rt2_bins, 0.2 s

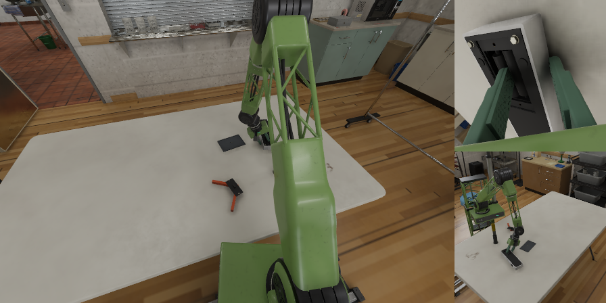R 765 -4 17, 5 -48 -88, -8 87 -48, 42. Base. Head 2 48. Camera 19 197 747, 67 2 -74, 3 -100 0

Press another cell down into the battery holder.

0 128 128 128 127 128 128 165 128 128 128 128 128
